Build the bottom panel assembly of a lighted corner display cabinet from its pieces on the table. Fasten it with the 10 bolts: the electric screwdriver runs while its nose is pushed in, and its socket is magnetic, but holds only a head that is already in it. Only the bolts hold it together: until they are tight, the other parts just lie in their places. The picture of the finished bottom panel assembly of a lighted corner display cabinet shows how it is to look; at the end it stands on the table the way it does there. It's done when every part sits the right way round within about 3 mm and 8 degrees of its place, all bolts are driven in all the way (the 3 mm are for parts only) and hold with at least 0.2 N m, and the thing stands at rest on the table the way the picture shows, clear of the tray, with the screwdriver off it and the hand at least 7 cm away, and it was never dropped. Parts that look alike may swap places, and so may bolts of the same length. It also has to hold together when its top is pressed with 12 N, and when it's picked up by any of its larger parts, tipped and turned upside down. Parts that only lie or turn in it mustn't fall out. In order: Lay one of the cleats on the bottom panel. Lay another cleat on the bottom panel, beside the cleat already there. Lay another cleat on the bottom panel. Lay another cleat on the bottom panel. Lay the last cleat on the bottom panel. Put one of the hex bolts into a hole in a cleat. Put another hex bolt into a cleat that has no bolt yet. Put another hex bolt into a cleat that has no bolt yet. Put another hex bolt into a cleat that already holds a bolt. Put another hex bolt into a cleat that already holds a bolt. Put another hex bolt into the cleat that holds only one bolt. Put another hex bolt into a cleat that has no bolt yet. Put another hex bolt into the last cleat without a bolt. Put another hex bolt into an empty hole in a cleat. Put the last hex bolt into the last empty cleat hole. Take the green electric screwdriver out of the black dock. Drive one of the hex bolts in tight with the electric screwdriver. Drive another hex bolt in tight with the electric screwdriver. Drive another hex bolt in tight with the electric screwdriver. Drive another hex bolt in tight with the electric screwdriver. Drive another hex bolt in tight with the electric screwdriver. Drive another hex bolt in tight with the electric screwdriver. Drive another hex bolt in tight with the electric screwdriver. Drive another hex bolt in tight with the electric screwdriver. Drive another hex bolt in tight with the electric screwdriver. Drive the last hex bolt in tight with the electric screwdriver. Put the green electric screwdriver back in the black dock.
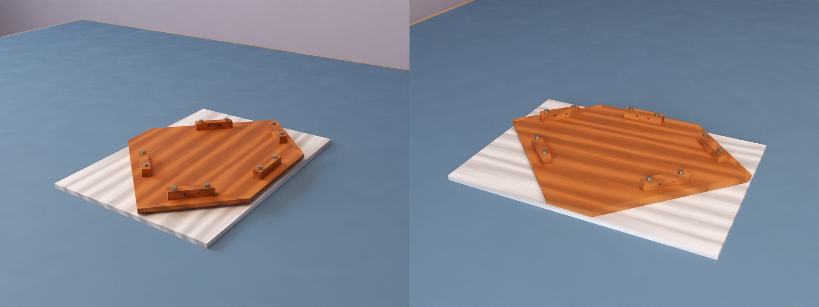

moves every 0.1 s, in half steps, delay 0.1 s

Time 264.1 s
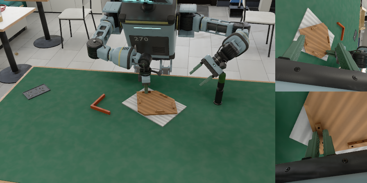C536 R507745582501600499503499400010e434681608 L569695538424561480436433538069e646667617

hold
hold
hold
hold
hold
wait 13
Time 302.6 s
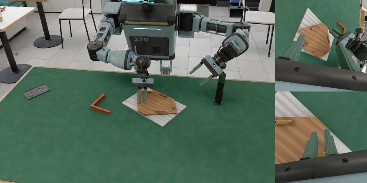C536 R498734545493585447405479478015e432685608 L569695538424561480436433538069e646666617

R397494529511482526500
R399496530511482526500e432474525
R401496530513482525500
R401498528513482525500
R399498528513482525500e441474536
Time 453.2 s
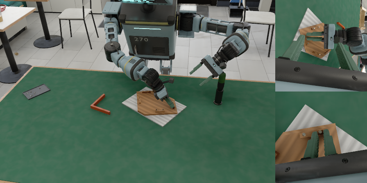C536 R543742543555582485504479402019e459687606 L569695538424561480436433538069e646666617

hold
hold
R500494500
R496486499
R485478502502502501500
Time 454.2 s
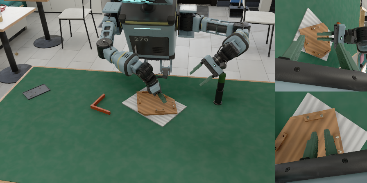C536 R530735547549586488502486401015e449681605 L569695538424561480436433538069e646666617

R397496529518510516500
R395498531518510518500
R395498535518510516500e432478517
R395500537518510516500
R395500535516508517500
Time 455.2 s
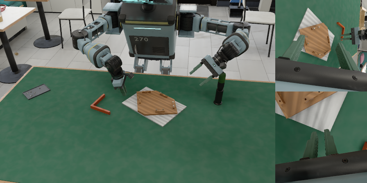C536 R473733564520598509482512402015e412670615 L569695538424561480436433538069e646666618

R397500529514512521500
R396498531513512521500e462484530
R394500532513510521500
R395500531513510519500
R394502532513510521500e463490531
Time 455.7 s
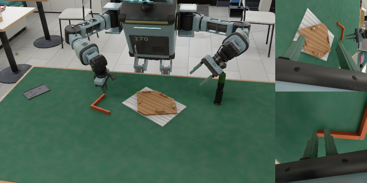C536 R447733571505598518470519406015e400666623 L569695538424561480436433538069e646666618

R394498532510510522500 Le500504500
R395498535511510520500
R395496531509510519500
R395508537510510522500
R395500531510512522500
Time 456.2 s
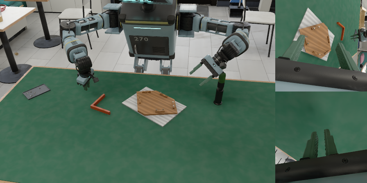C536 R415734582487595530456522413015e391663632 L569695538424561480436433538069e646666618

R395502531510510522500
R396504531508510523500
R396506531508510523500e482498524
R394506532508510523500 Le500500500
R395506531508508523500
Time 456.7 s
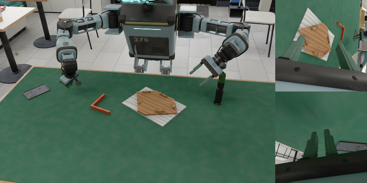C536 R386735590472588539443518419015e385663640 L569696538424562480436433538069e646667617

R397504529506508523500
R396512533508508521500
R395506531506508523500
R396508531505508525500
R402510533505508525500
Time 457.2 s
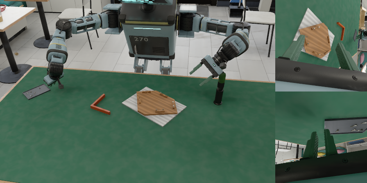C536 R360736598459579547435511425015e382665644 L569695538424561480436433538069e646666618

R410512527504506522500
R420516522505504518500e505514491
R443522514504502514500
R467522507501502509500
R485520502
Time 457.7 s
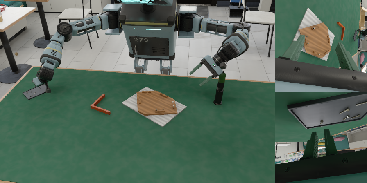C536 R336741606449567553429501429015e382670644 L569695538424561480436433538069e646667617

R496516499499500502500
R501508498
hold
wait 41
R498502499
R498506499
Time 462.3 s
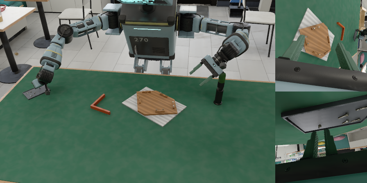C536 R335743606448567553429500430015e383672642 L569695538424561480436433538069e646667617

R498510499
R501514498498500499500
R501514498
R501510498
R500508500
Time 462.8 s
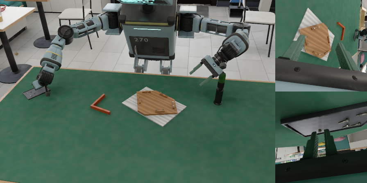C536 R335746605448567553429500430015e384674642 L569695538424561480436433538069e646667617

hold
hold
R500504500500500500485
hold
hold
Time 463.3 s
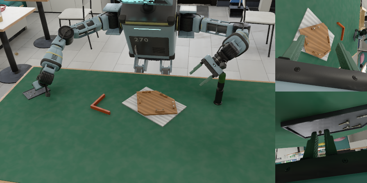C536 R335747605448567553429500430008e384674641 L569695538424561480436433538069e646667617

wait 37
R498502499
R498498499
R500492500
R506480500501498498500
R515472498501496496500
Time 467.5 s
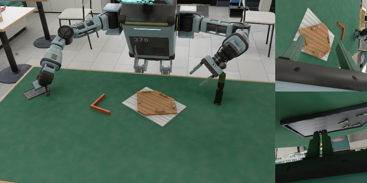C536 R335746605448567553429500430006e384674642 L569695538424561480436433538069e646667617

R538470493503494489500
R560474489506492481500
R580480485508490475500
R593486482508488473500
R601488478507484471500
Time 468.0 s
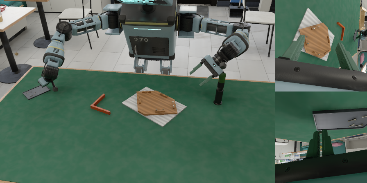C536 R350739602455573552436514424006e382669644 L569695538424561480436433538069e646667617

R605490478506484468500
R604490480506484468500e510488486
R604492481506484468500
R604494481506484468500
R603496483505482470500e513498479
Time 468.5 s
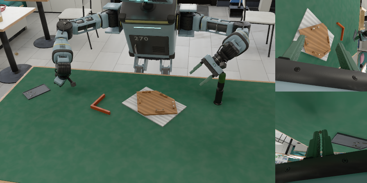C536 R376736597467581549454532417006e384666642 L569695538424561480436433538069e646665618

R606492480503482470500
R606492482501482469500
R606492480501482469500
R606498482501482471500e523500472
R606500482499482470500
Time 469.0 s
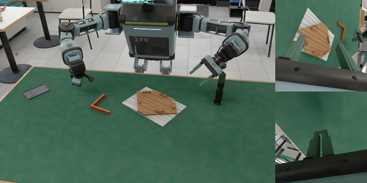C536 R408734592484587547483544412006e388666636 L569695538424561480436433538069e646667617

R606498482499480470500
R603500483499480470500
R601500483497482470500e528508471
R602496481497482470500
R605492478494480471500
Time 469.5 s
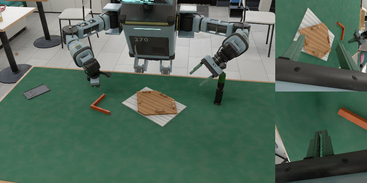C536 R436734587501590544512543411006e395668628 L569695538424562480436433538069e646667617

R604496480494480471500e538510470
R604500481494480471500
R606500480492480472500
R606502482492480472500
R606500482490480472500e544516472
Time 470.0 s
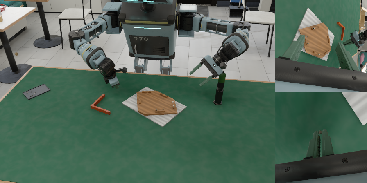C536 R466733581517590540540531414006e407672619 L569695538424562480436433538069e646666618

R603500483490480472500
R601498483490482472500
R603500483488482471500e553518478
R604502481487480473500
R604500480487480473500
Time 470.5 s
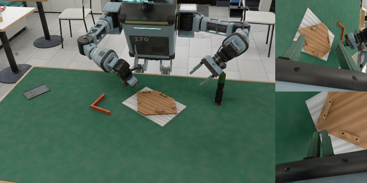C536 R494732576533587536561509421006e420677612 L569695538424561480436433538069e646666618

R604502480485482474500
R603500479483484474500e563516484
R601500478485482474500
R598502480485482474500
R583508481486486479500
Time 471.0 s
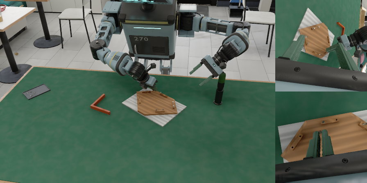C536 R520732571547582532573485433006e439683607 L569695538424562480436433538069e646666618

R563514486488490484500
R538520491492494491500e530510499
R518522495495498496500
R505518497499500498500
R500510500
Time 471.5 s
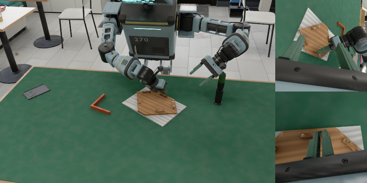C536 R535737568554579529575470441006e451687606 L569695538424561480436433538069e646667617

R498506499
hold
hold
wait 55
R500502500
R500504500
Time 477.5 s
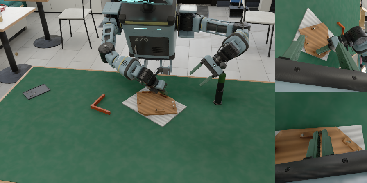C536 R535738568555578530575470441006e451688606 L569695538424561480436433538069e646667617

R500506500
R500508500
R500508500
R500506500
hold
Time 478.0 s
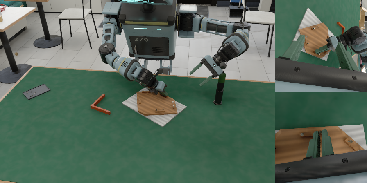C536 R535740568555578530575470441006e452689607 L569695538424561480436433538069e646667617

hold
hold
hold
hold
hold
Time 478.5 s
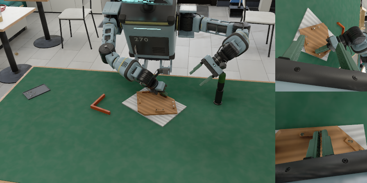C536 R535740568555578530575470441006e452690607 L569695538424561480436433538069e646667617

hold
hold
hold
hold
hold
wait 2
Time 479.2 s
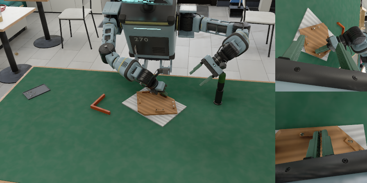C536 R535740568555578530575470441006e452690607 L569695538424561480436433538069e646667617

hold
hold
hold
hold
hold
hold
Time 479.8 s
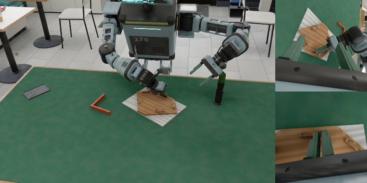C536 R535740568555578530575470441006e452690607 L569695538424561480436433538069e646667617

hold
hold
hold
hold
hold
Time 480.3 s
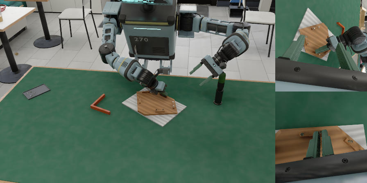C536 R535740568555578530575470441006e452690607 L569695538424561480436433538069e646667617

hold
hold
hold
hold
hold
hold
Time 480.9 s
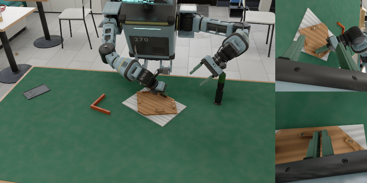C536 R535740568555578530575470441006e452690607 L569695538424561480436433538069e646667617

hold
hold
hold
hold
hold
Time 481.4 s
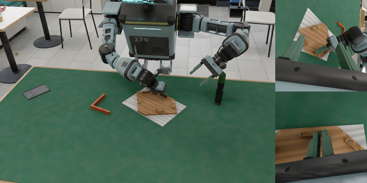C536 R535740568555578530575470441006e452690607 L569695538424561480436433538069e646667617

hold
hold
hold
hold
hold
hold
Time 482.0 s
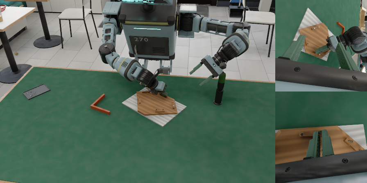C536 R535740568555578530575470441006e452690607 L569695538424561480436433538069e646667617

hold
hold
hold
hold
hold
hold
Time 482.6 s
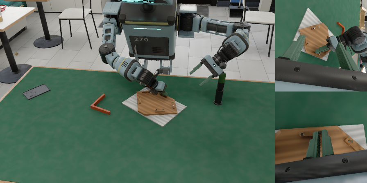C536 R535740568555578530575470441006e452690607 L569695538424561480436433538069e646667617

hold
hold
hold
hold
hold
hold
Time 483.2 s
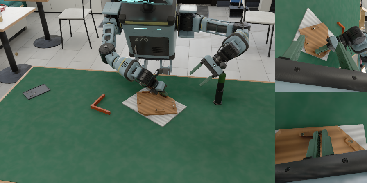C536 R535740568555578530575470441006e452690607 L569695538424561480436433538069e646667617

hold
hold
hold
hold
hold
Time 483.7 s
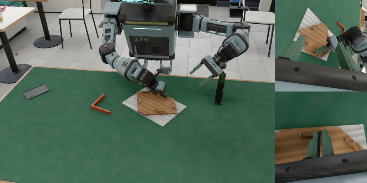C536 R535740568555578530575470441006e452690607 L569695538424561480436433538069e646667617

hold
hold
hold
hold
hold
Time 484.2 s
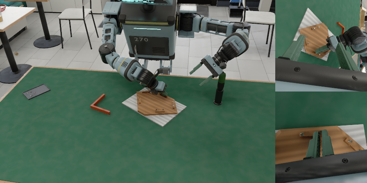C536 R535740568555578530575470441006e452690607 L569695538424561480436433538069e646667617

hold
hold
hold
hold
hold
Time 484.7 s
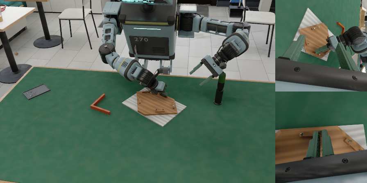C536 R535740568555578530575470441006e452690607 L569695538424561480436433538069e646667617

hold
hold
hold
hold
hold
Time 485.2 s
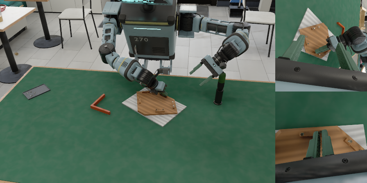C536 R535740568555578530575470441006e452690607 L569695538424561480436433538069e646667617

hold
hold
hold
hold
hold
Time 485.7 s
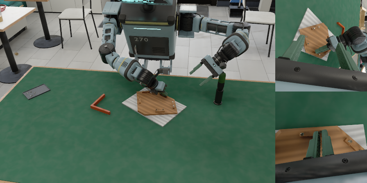C536 R535740568555578530575470441006e452690607 L569695538424561480436433538069e646667617

hold
hold
hold
hold
hold
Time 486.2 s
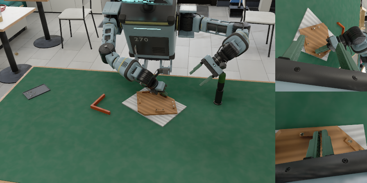C536 R535740568555578530575470441006e452690607 L569695538424561480436433538069e646667617

hold
hold
hold
hold
hold
R500502500
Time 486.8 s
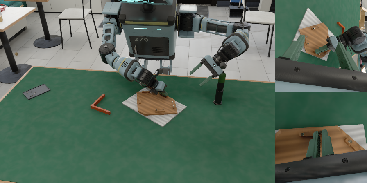C536 R535740568555578530575470441006e452690607 L569695538424561480436433538069e646667617

R500506500
R500508500
R500508500
R500506500500500500514
R500504500500500500509
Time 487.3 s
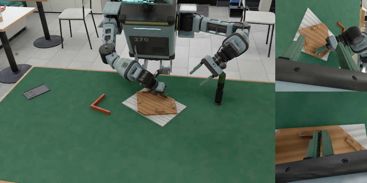C536 R535742568555578530575470441006e452690607 L569695538424561480436433538069e646667617

hold
hold
R500498500
R498494499
R496486499
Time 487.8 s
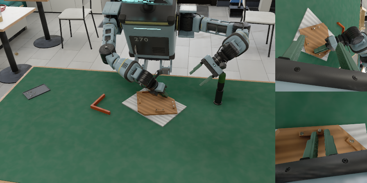C536 R535742568555578530575470441015e452691607 L569695538424561480436433538069e646667617

R492472498
R493462496
R495456496
R496458499e493472496
R498466499
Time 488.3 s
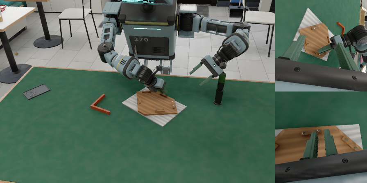C536 R533734567555578529575470441015e450687606 L569695538424561480436433538069e646667617

R500480500
hold
hold
hold
hold
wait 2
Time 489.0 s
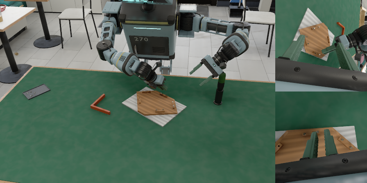C536 R533729567555578530575470441015e449684606 L569695538424561480436433538069e646666618

hold
B500498500
B500494500
B500488500
B500482500
B500477500
B500473500
